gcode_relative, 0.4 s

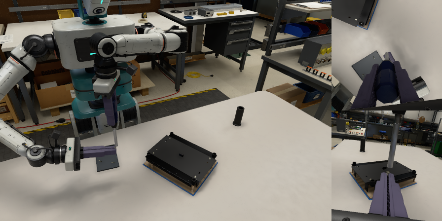R 438 -62 157, 16 98 -14, 99 -17 0, 2. L 442 -48 308, 1 0 -100, 86 -51 1, 29. Base. Camera 1091 -165 782, -74 37 -57, 43 90 2

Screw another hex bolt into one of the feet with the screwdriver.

T1 G91 G1 X0.0 Y0.0 Z0.0 A0.0 B0.0 C0.0 S0.1
T2 G91 G1 X-3.1 Y-4.5 Z-5.1 A0.0 B0.0 C0.0 S0.0
